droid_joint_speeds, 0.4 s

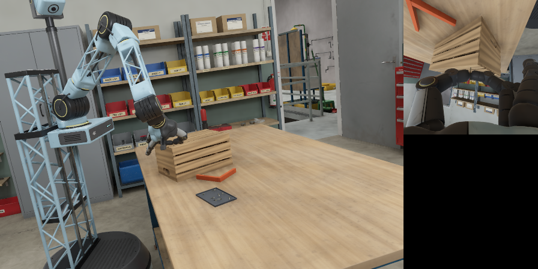R joints 23 47 -25 100 54 84 106, 601 -249 948, 11 74 -66, -99 9 -7, 0, tips 0 -13 157, 30 115 165, 0 10 160, -30 115 165. Torso joints 506. Base. Camera 860 -1593 1250, -10 97 -20, 99 7 -13

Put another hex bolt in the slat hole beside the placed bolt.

[0.20, -0.03, 0.24, 0.41, 0.06, 0.30, -0.61, 1.00, 0.000, 0.000, 0.000, 0.000, 0.000, 0.000, 0.000, 0.000, 0.000, 0.000, 0.000, 0.000, 0.000, 0.000, 0.000, 0.000]
